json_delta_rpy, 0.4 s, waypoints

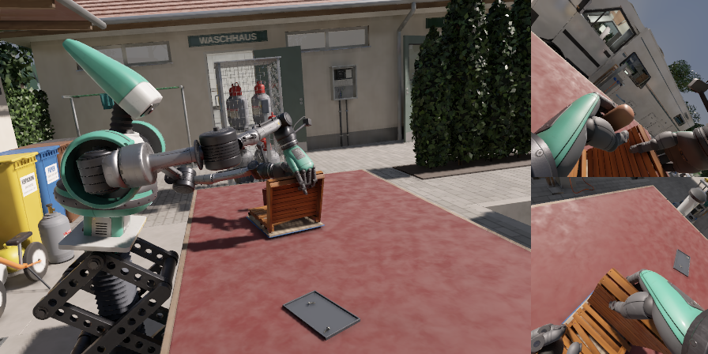R 629 19 171, 4 37 -93, 43 -85 -32, 0, tips 22 43 125, 20 65 123, 3 50 125, -13 54 120, -28 103 103. L 640 114 198, 23 -97 0, -97 -23 -1, 16, tips 15 -32 124, 21 -63 126, 4 -63 125, -13 -63 121, -28 -66 109. Base. Camera 358 -1144 481, 12 97 -22, 99 -14 -9

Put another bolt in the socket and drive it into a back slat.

{"right": {"position": {"x": 0.7, "y": -0.6, "z": -2.2}, "rotation": {"roll": -3.2, "pitch": -0.6, "yaw": -0.6}, "thumb": {"thumb_x": -0.2, "thumb_y": 45.1, "thumb_z": -28.4}, "index": {"index_x": 0.8, "index_y": -9.7, "index_z": -2.2}, "middle": {"middle_x": 2.8, "middle_y": -16.0, "middle_z": -8.0}, "ring": {"ring_x": 1.1, "ring_y": -2.2, "ring_z": -0.1}, "little": {"little_x": 0.1, "little_y": 0.5, "little_z": 0.0}}, "left": {"position": {"x": 0.1, "y": 0.7, "z": -0.5}, "rotation": {"roll": 0.0, "pitch": 0.2, "yaw": 0.1}, "thumb": {"thumb_x": 0.3, "thumb_y": 0.1, "thumb_z": -0.1}, "index": {"index_x": 0.0, "index_y": 0.2, "index_z": -0.7}, "middle": {"middle_x": 0.0, "middle_y": -0.2, "middle_z": 0.1}, "little": {"little_x": -0.1, "little_y": 1.3, "little_z": -0.1}}, "base": {"forward": -0.1, "left": 0.0, "turn_left": 0.0}}
